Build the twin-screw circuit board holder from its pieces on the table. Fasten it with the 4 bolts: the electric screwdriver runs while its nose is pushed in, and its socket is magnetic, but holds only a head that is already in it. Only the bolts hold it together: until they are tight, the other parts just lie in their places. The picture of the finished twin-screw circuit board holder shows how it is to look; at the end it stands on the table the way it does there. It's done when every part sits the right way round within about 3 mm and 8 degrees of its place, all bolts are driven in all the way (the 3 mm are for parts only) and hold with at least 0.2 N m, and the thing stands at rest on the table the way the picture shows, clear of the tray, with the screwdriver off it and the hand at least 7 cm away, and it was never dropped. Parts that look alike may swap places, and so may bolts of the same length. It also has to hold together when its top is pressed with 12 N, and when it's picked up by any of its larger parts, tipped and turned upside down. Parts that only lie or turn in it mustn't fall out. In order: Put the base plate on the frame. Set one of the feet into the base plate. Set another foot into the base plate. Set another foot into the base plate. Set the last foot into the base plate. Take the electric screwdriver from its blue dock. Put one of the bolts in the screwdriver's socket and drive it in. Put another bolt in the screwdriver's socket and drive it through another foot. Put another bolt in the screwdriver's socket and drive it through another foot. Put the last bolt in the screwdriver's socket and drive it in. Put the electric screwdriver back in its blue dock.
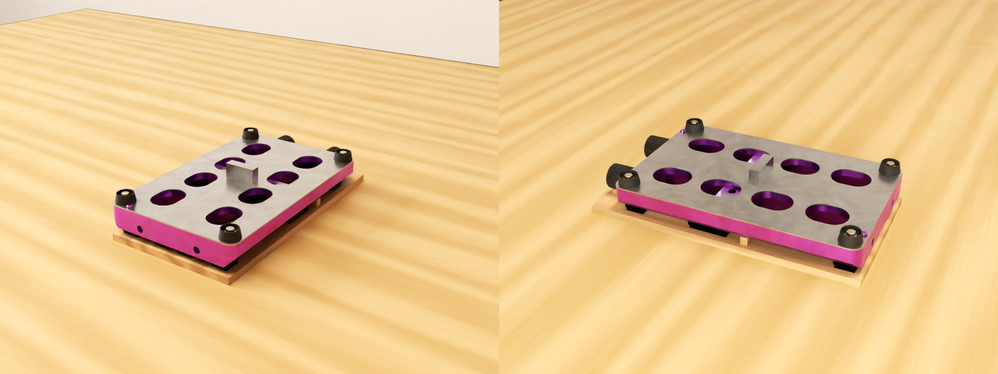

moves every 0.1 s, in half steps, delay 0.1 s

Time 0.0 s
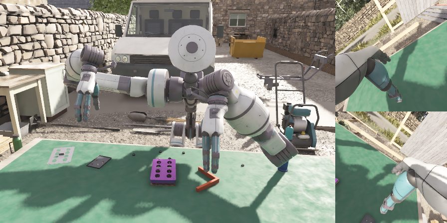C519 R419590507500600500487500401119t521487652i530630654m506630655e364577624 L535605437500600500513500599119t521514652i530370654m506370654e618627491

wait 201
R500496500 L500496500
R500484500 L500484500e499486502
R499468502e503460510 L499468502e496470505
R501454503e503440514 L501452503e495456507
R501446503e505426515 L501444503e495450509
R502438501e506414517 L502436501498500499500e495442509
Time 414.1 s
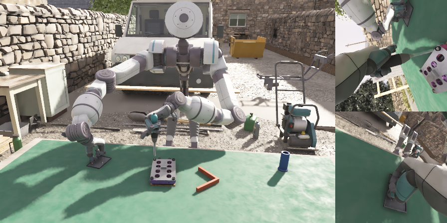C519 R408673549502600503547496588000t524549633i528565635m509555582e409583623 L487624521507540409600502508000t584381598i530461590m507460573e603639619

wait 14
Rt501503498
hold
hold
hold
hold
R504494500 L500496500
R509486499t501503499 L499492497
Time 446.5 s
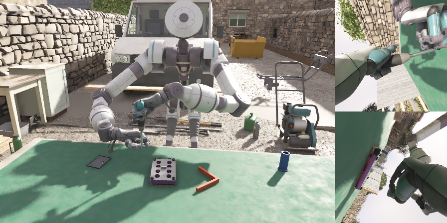C519 R470642526546501411589492546000t525548633i528566635m509555582e390621667 L467605510476540412597503475000t584381598i530461590m507460573e602610599

Rt500490500i498513499m500500507
Ri499509500m500500507
Rm500500506
Rm500500504
Rm500500503
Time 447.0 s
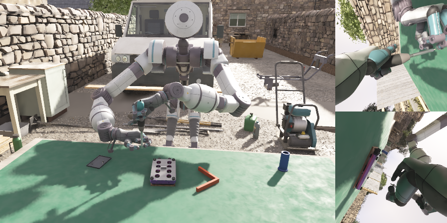C519 R470642526546501411589492546009t525538633i526579635m509554591e390621667 L467605510476540412597503475000t584381598i530461590m507460573e602610599

hold
hold
hold
hold
hold
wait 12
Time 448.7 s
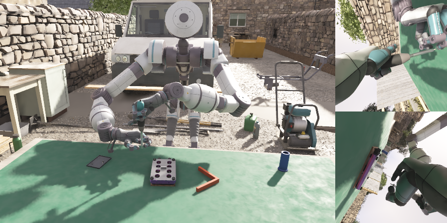C519 R470642526546501411589492546009t525537633i526579635m509554593e390621667 L467605510476540412597503475000t584381598i530461590m507460573e602610599

hold
hold
hold
hold
hold
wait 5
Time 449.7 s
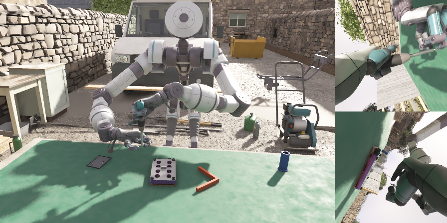C519 R470642526546501411589492546009t525537633i526579635m509554593e390621667 L467605510476540412597503475000t584381598i530461590m507460573e602610599

hold
hold
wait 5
Rt500499500i500501500
R496498505t499496500i499504500 L502496501
R489496513i499504500 L503494499
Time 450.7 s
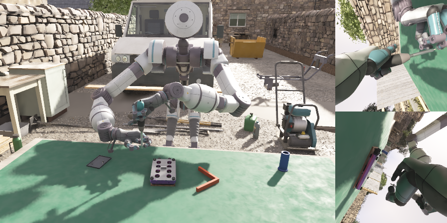C519 R470642526546501411589492546009t525537633i526579635m509554593e390621667 L467605510476540412597503475000t584381598i530461590m507460573e602610599

R481490523501504498500t500497500 L506490496
R472484530503506497500 L508490496
R469480531507510492500 L511488493
R466474528511516487500 L516488491
R469480525516522485500 L520490486502498501500
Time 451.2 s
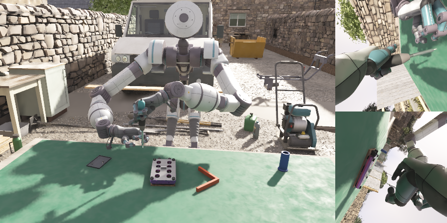C519 R465639531542502409590489542015t524533633i526583635m509554593e385619674 L468603509476540412597503475000t584381598i530461590m507460573e603609598

R468480522518524481500 L523494485502496501500
R471484519519526479500 L523496485501494498500
R472488517519526479500 L522496482501494498500
R474488514520528480500 L522498482
R476490512520528480500 L523500483502494501500
